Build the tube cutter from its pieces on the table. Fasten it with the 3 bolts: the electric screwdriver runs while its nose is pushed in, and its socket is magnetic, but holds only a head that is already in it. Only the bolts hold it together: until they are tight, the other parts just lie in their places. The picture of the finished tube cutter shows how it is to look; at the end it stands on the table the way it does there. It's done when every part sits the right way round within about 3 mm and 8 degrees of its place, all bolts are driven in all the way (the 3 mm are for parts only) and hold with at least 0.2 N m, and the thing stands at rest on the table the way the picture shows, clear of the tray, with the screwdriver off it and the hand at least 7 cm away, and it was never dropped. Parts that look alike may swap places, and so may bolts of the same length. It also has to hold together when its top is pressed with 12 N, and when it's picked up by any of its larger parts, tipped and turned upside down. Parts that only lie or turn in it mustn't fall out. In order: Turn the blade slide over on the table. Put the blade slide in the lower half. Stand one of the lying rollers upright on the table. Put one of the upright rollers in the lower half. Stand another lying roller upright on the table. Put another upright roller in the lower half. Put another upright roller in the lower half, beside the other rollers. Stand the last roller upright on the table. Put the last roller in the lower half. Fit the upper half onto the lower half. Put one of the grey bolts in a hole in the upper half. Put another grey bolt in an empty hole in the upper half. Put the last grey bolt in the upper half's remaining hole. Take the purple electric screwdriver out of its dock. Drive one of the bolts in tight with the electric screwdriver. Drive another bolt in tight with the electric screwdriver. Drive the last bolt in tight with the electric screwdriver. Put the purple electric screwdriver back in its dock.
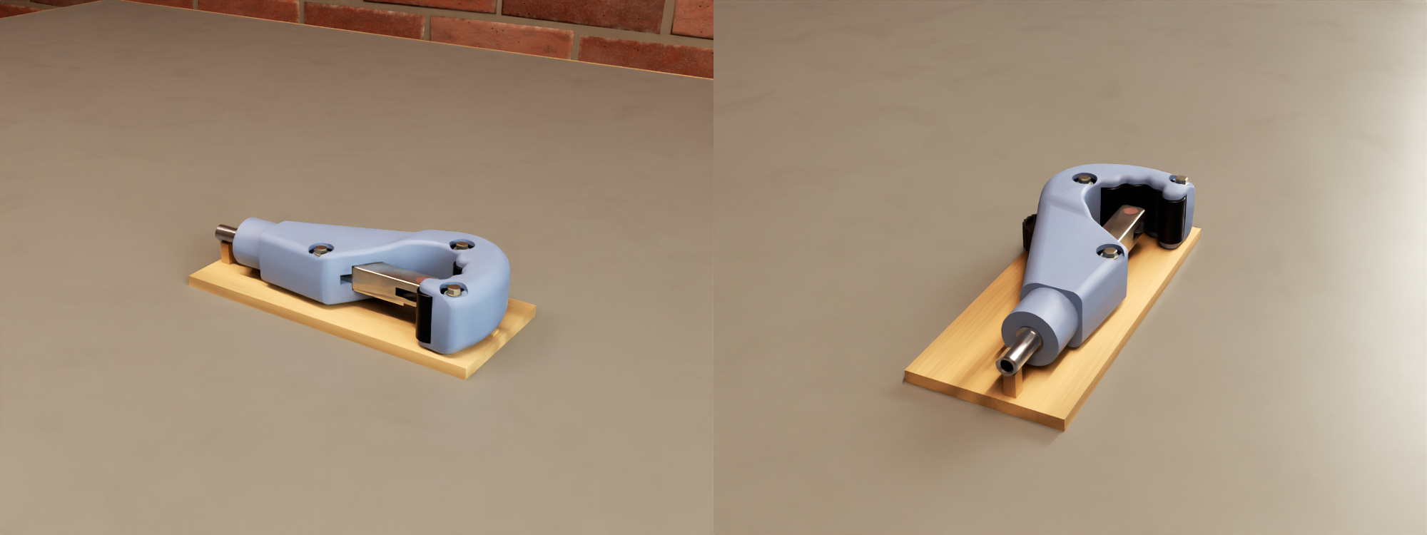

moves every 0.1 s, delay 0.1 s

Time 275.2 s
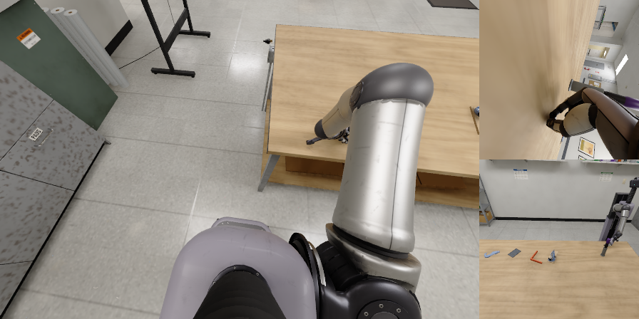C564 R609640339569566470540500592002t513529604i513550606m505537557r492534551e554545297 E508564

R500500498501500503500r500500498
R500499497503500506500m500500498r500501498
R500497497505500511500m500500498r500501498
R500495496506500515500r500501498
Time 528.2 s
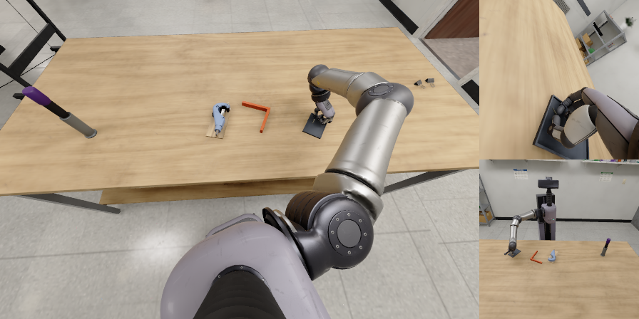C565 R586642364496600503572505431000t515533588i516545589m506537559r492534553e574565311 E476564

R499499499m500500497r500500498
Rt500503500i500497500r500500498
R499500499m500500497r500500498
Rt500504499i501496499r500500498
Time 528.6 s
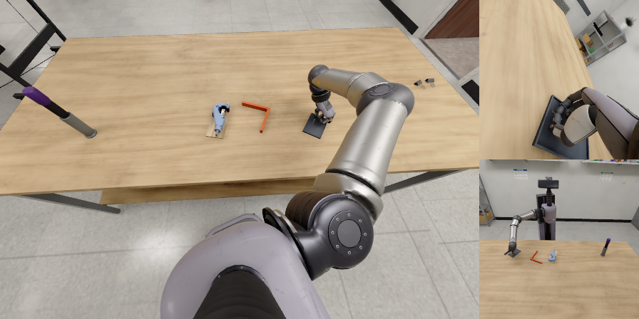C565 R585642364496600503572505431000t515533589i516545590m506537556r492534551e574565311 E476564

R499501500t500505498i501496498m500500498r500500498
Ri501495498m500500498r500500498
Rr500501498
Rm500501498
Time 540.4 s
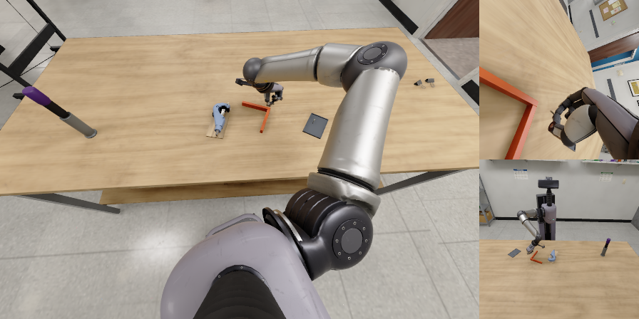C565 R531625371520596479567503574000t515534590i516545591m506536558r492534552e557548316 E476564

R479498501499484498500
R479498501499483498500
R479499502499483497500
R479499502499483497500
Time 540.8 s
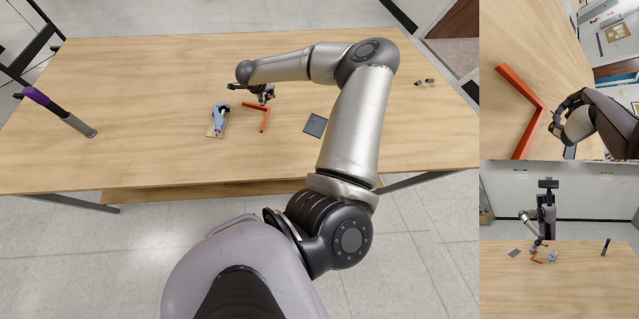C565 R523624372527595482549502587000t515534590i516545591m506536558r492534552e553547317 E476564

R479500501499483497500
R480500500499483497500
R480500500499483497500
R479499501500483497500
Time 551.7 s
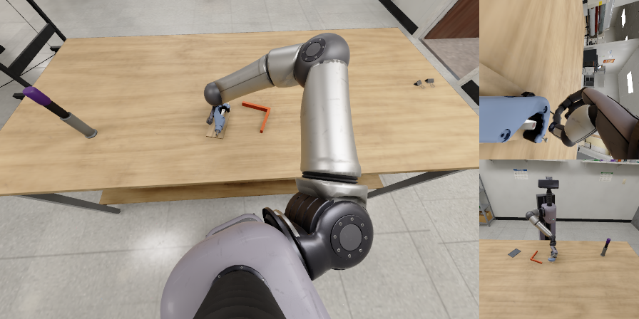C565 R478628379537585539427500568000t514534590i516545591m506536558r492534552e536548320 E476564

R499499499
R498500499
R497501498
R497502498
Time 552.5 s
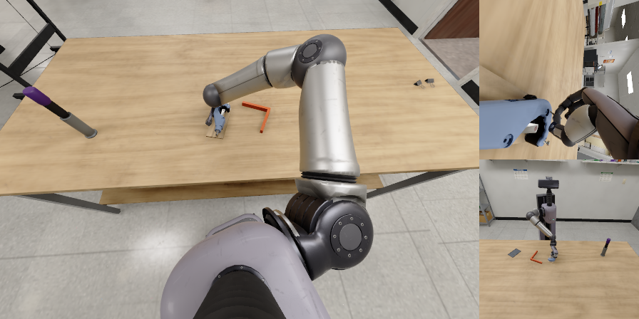C565 R477630378537585539427500568000t514534590i516545591m506536558r492534552e534549321 E476564

R501502500
R501501501t501501499
R501501501
R501501501
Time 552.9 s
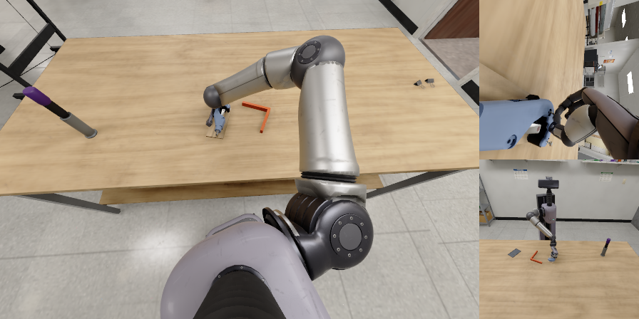C565 R477630378537585539427500568000t514534590i516545591m506536558r492534552e534549321 E476564

hold
R501500500501500500500
hold
R500500500
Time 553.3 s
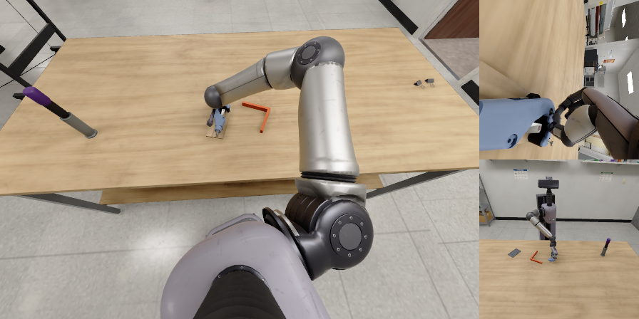C565 R478631379537584539427500568000t515533590i516545591m506536558r492534552e535550321 E476564

R499500500
hold
hold
R500499498
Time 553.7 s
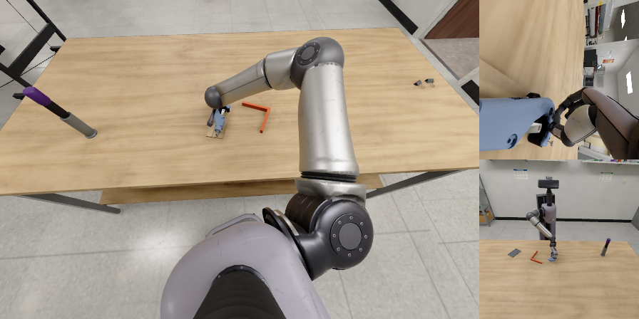C565 R478631379537584539427500568000t515533590i516545591m506536558r492534552e534550321 E476564

R501499497
hold
hold
R499500500
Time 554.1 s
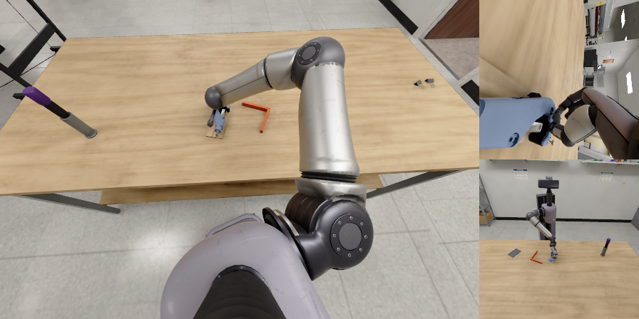C565 R478631378537584539427500568000t515533590i516545591m506536558r492534552e535550321 E476564

R498500500500500499500
R498500499501500498500
R499499499503500497500
R499499498505500495500e495502501
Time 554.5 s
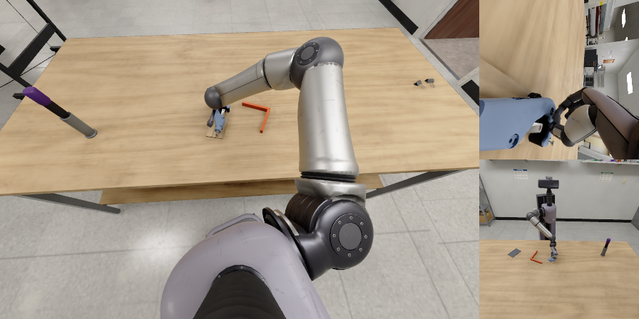C565 R478631379538584540427500568000t515533590i516545591m506536558r492534552e534550321 E476564

R498499497507500494500
R498499497509500492500
R498499498509500491500
R497499498510500491500
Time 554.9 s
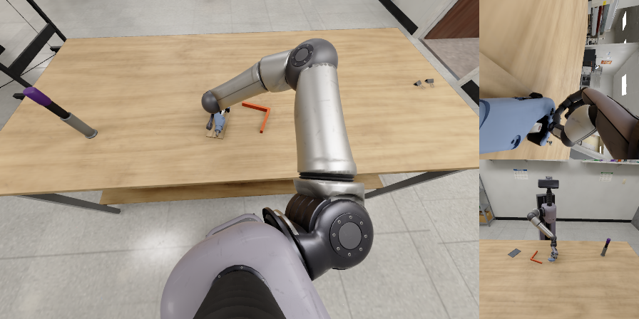C565 R478631378544577547427500568000t515533590i516545591m506536558r492534552e530550321 E476564

R497499498509500491500
R498499498510500491500
R499500498509500491500
R499500497509500492500
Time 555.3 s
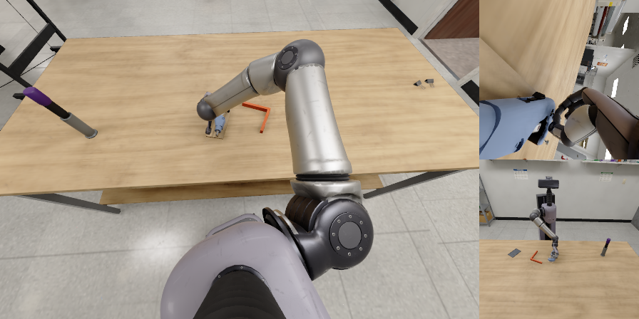C565 R477631378552564556427500568000t515533590i516545591m506536558r492534552e524551321 E476564

R500500496508500492500
R500500496508500492500
R499500497508500493500
R497500498507500494500
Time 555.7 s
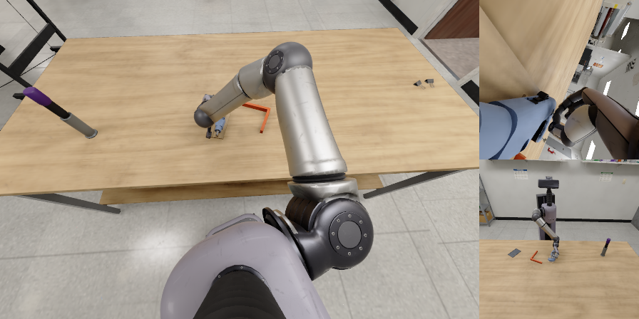C565 R477630378558553562427500568000t515533590i516545591m506536558r492534552e519552320 E476564

R497500499507500494500
R497500499506500494500
R498500498506500494500
R499500498505500495500
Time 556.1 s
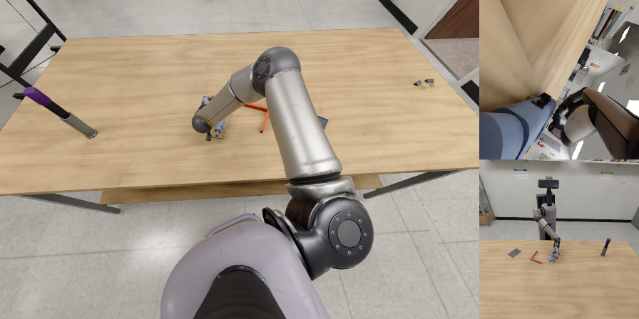C565 R477630378561545565427500568000t515533590i516545591m506536558r492534552e515554320 E476564

R500500498505500496500
R499499499504500496500
R499499499503500497500
R499499499502500498500
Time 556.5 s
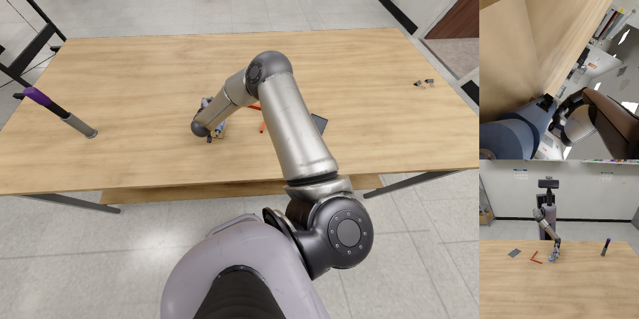C565 R476630377563538567427500568000t515533590i516545591m506536558r492534552e512555319 E476564

R499499499502500499500
hold
hold
hold
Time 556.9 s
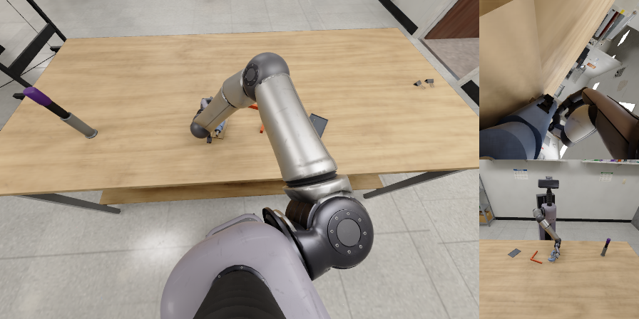C565 R476630377564536568427500568000t515533590i516545591m506536558r492534552e512555319 E476564

hold
hold
hold
Rt500501500
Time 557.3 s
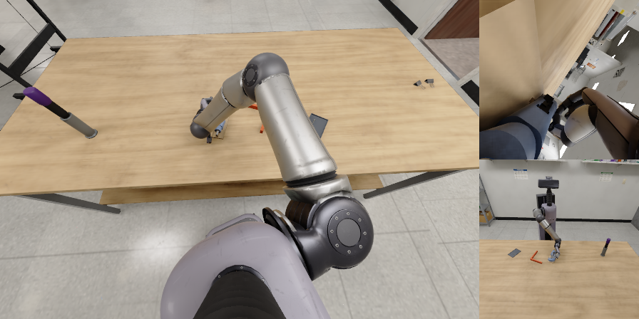C565 R476630377564536568427500568000t515533590i516545591m506536558r492534552e512555319 E476564

Ri500499500
Rt500499500i500501500
Rt500498500i500502500
hold
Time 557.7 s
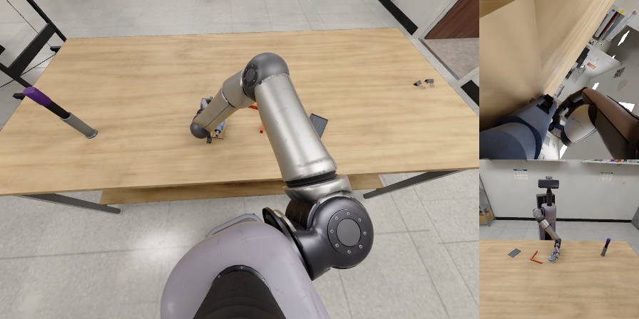C565 R476630377564536568427500568000t515533590i516545591m506536558r492534552e512555319 E476564

Ri500502500m500500501r500500501
Rm500500502r500500502
Rt500499500i500502500m500500503r500500502
Rt500498500i500502500r500500502
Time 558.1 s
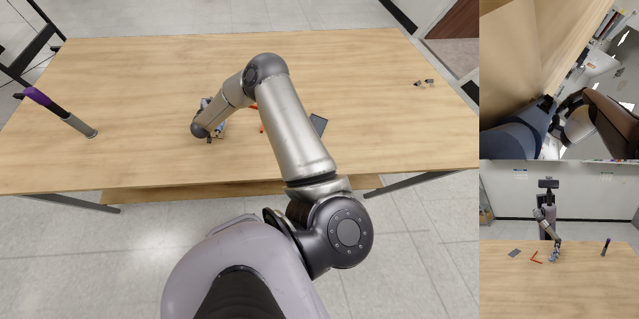C565 R476630377564536568427500568000t515531590i516547591m506536560r492534553e512555319 E476564

Rt500496500i499504500m499500502
Rr500500501
Rr500500501
hold
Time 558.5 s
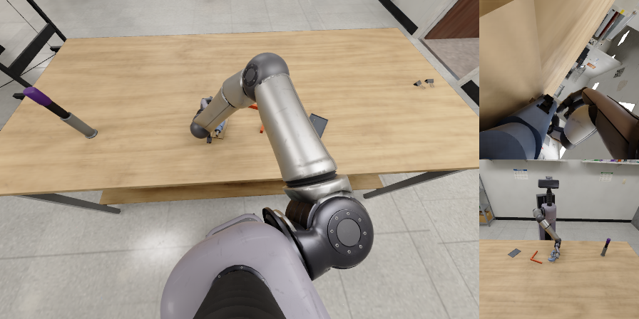C565 R476630377564536568427500568003t515528590i515551591m505536562r492534555e512555319 E476564

Rt500499501
hold
hold
hold
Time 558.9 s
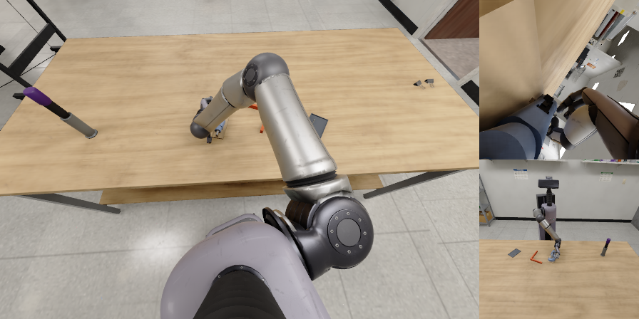C565 R476630377564536568427500568005t515527591i515551591m505536562r492534555e512555319 E476564

hold
hold
hold
hold
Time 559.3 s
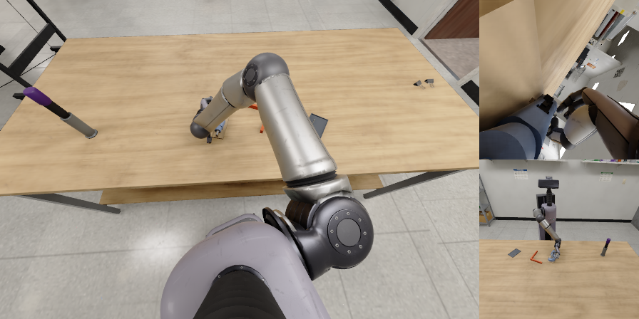C565 R476630377564536568427500568005t515527591i515551591m505536562r492534555e512555319 E476564

hold
R500497499t500499500i500501501
R500494499498500501500e507497501
R500491499497500503500i500501500
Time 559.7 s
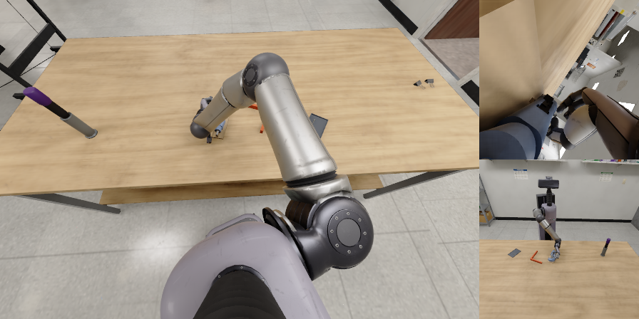C565 R476630377564536568427500568005t515527591i515552592m505536562r492534555e512555319 E476564

R500488499494500506500
R501487500492500508500
R501487500489500510500
R502488500487500512500
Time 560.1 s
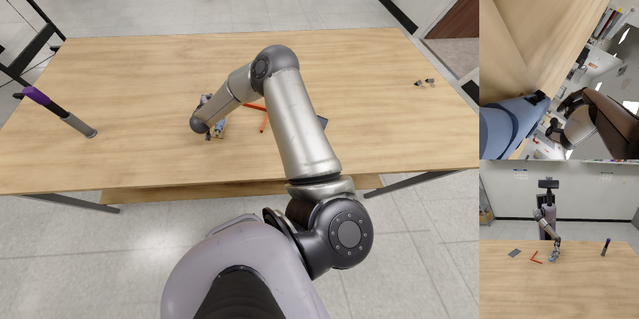C565 R476626377561546565427500568006t515526591i515552591m505536562r492534555e518550319 E476564

R501489500486500513500
R501489499485500514500
R500489500486500513500
R500490500488500512500
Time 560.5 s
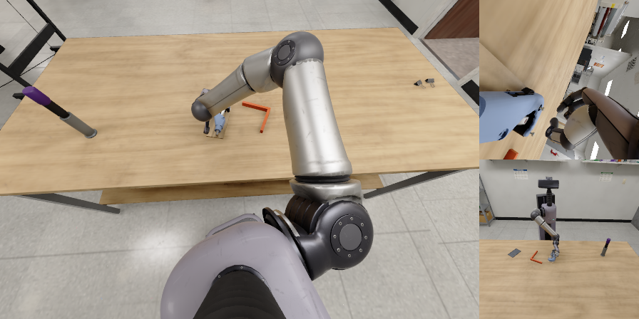C565 R477623377551568554427500568006t515526591i515552591m505536562r492534555e528546319 E476564

R500493500491500509500
R500495499
R500497499497500503500
R500498499499500501500
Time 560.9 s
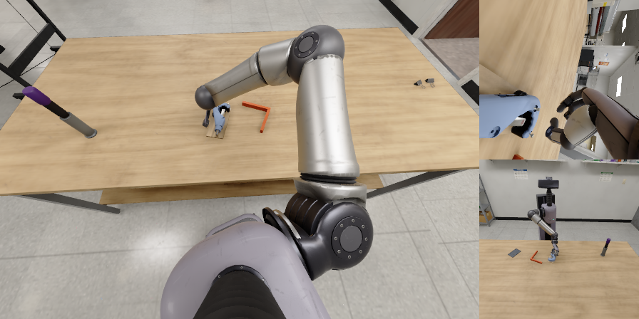C565 R476622377545576548427500568006t515526591i515552591m505536562r492534555e532544319 E476564

hold
hold
hold
hold
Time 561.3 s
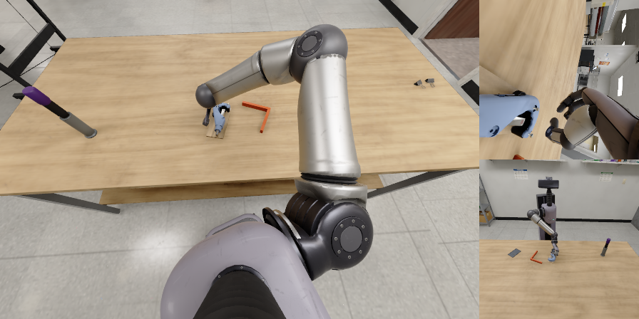C565 R477621377544576547427500568006t515526591i515552591m505536562r492534555e532544319 E476564

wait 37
R500497499
R500494499
R500487499e505496498
R499479499
R499473499
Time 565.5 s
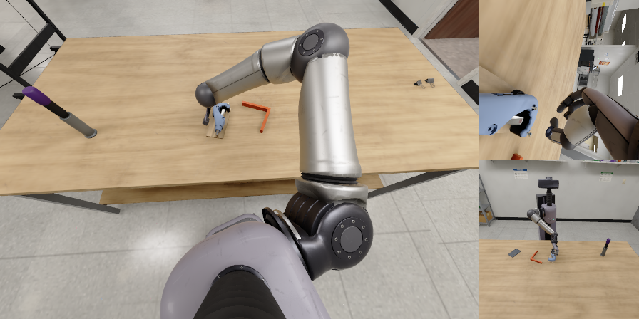C565 R477619377544576547427500568006t515526591i515552591m505536562r492534555e533543318 E476564

R499471499
R499476499
R499483499
R500490499
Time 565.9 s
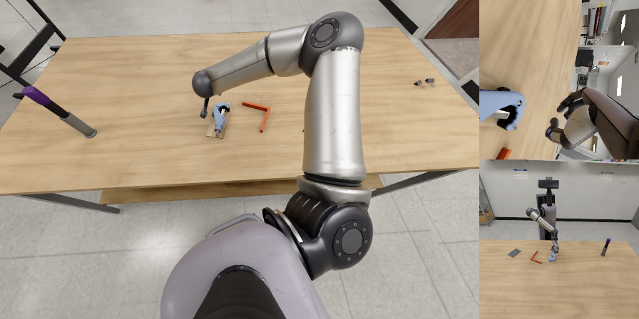C565 R476609377544576547427500568006t515526591i515552591m505536562r492534555e535539316 E476564

hold
hold
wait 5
R499499500
R501499501501500499500
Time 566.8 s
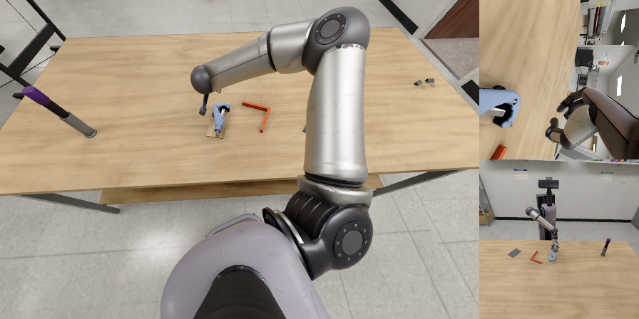C565 R477608377544576547427500568006t515526591i515552591m505536562r492534555e535538316 E476564

R504498504502500499500
R509497508505500497500
R514496512507501496500
R520494517510501495500
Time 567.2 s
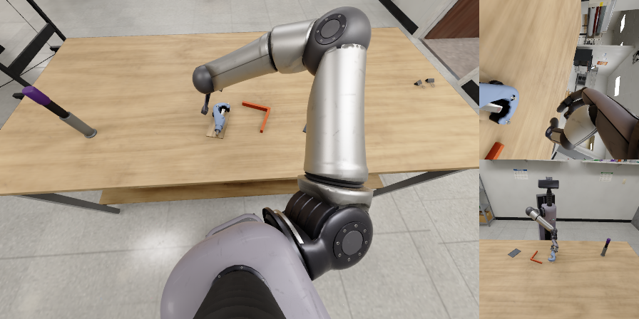C565 R479608380546573551427499568006t515526591i515552591m505536562r492534555e536538316 E476564

R525492521513501494500
R530490524515500492500
R534489525517499491500
R537486526519499489500
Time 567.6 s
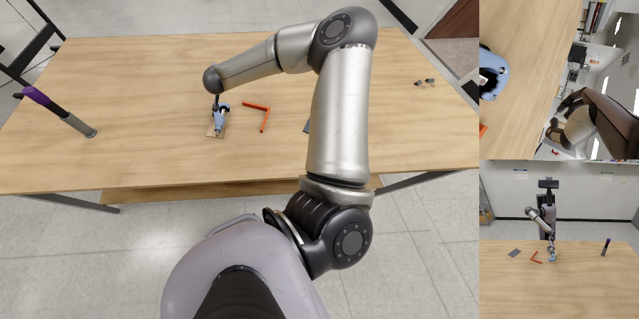C565 R489604389552559562427494568006t515526591i515552591m505536562r492534555e539538316 E476564

R539484526520498488500
R541482526521496487500
R542481524522495486500e515499497
R542481520522493485500
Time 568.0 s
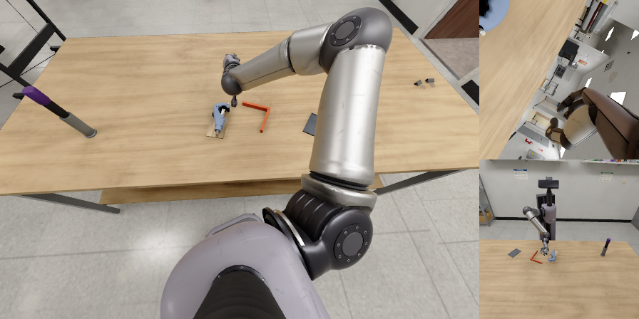C565 R504598399556534575423488563006t515526591i515552591m505536562r492534555e544538315 E476564

R540481516522491484500e515498496
R538483511521488483500
R537487506520486482500e517499495
R535492501517484484500e517500495
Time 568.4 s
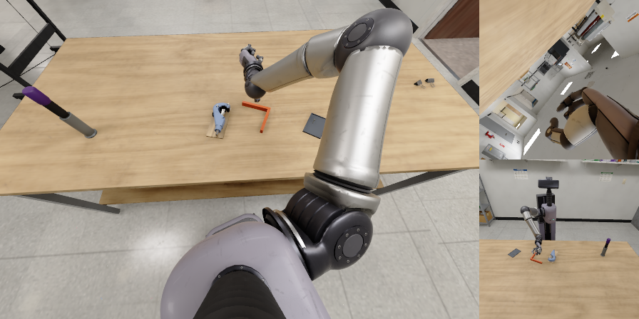C565 R518591404549502587413490549006t515526591i515552591m505536562r492534555e550538314 E476564

R534500498514482488500e514501496
R534509497508480496500e511503498
R534517497500479505500e506504501
R531521497493479511500e501505502
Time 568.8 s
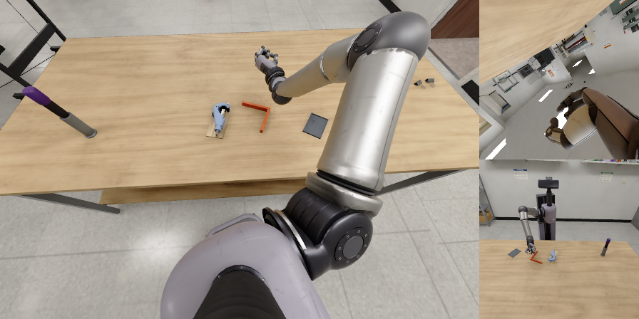C565 R530594404525490596403490524006t515526591i515552591m505536562r492534555e554539313 E476564

R528521495487480514500e497505504
R526522493482481514500e495505504
R526521490477482513500e495504504
R526522487474484512500e495504504
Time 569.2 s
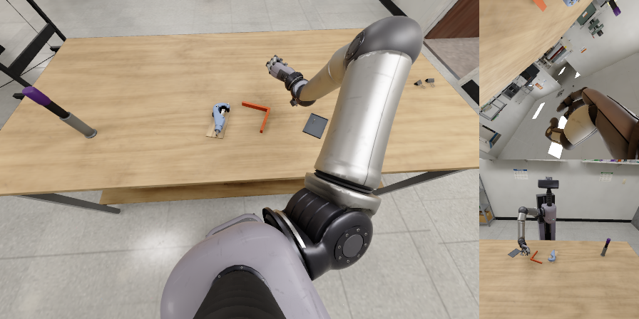C565 R538601403504510599402479506006t515526591i515552591m505536562r492534555e553540314 E476564

R527522483470486510500e496504504
R528522480467489509500e496504504
R530520477465491507500
R531518475464495505500e496504503
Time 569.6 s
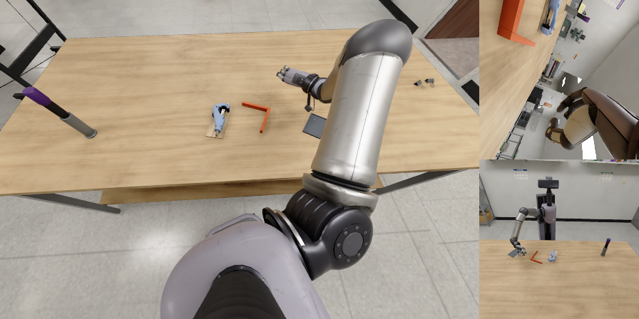C565 R547611396486546588405470501006t515526591i515552591m505536562r492534555e552541315 E476564

R533516474463498503500
R532513473463501501500
R533509473463503499500
R532506473465506497500
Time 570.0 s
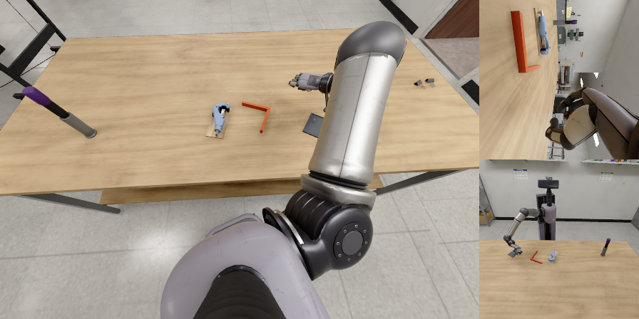C565 R559618386485579559405471514006t515526591i515552591m505536562r492534555e550542316 E476564

R532504474467508496500
R529501475470510496500
R527499477473510495500
R524497479476510494500
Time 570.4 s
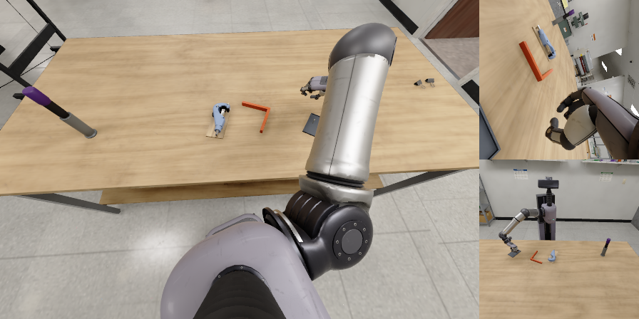C565 R570619376494596527407485532006t515526591i515552591m505536562r492534555e548543317 E476564

R522496481479510494500e499501501
R518495484482509495500
R515494487486508496500
R511495490490506496500
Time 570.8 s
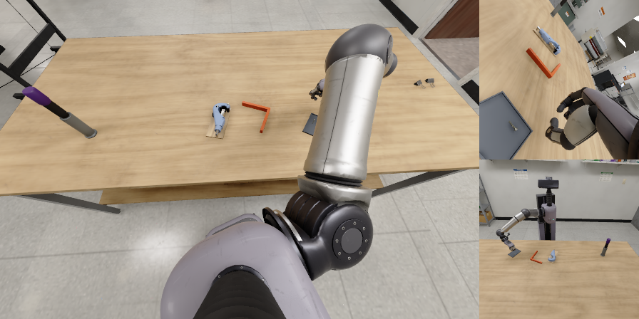C565 R579618369502600503411501545006t515526591i515552591m505536562r492534555e548544317 E476564

R507496493493504497500
R503498496496503498500
R501499498
hold
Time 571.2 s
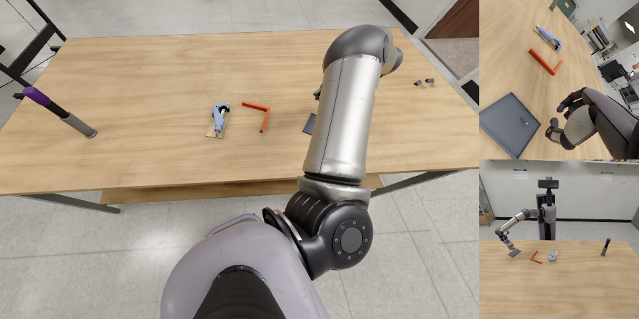C565 R580618368505600498413505548006t515526591i515552591m505536562r492534555e547544317 E476564

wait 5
R500500499
R500503499
R500507499
R500516499
R500524499
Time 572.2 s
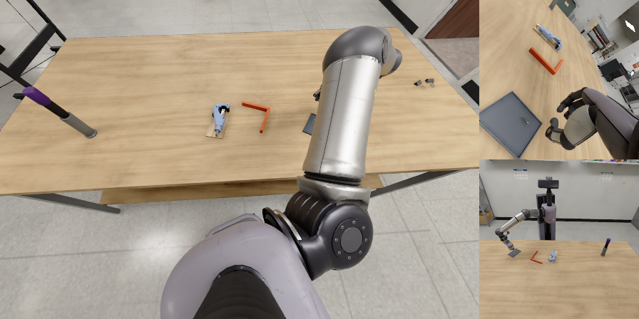C565 R580620368505600498413505548006t515526591i515552591m505536562r492534555e547545318 E476564

R499529499
R499530499
R499526499
R499521499
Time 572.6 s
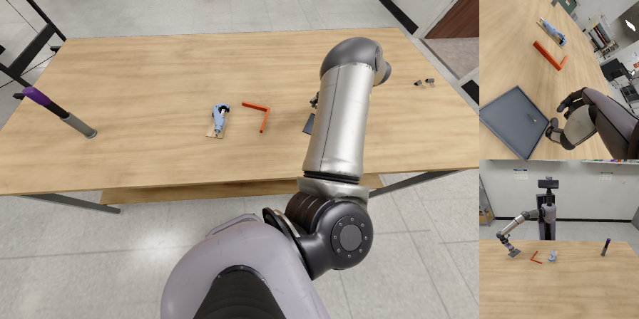C565 R580630368505600497413505548006t515526591i515552591m505536562r492534555e549551320 E476564

R499514499
R499509499
hold
hold
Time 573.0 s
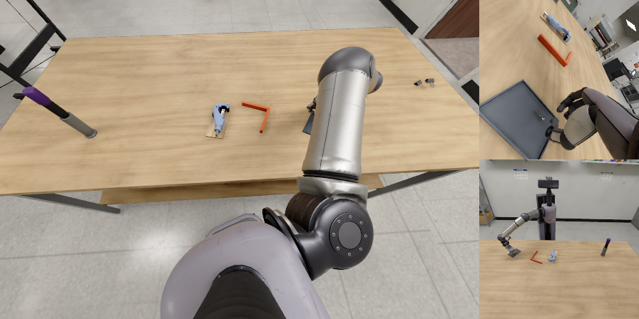C565 R580635368505600498413505548006t515526591i515552591m505536562r492534555e549553320 E476564

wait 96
Rt499492500i499508500
R500497499t498485501i497517500
R502496497t498483506i497523509e504496498
R505494494t499483511i498524513
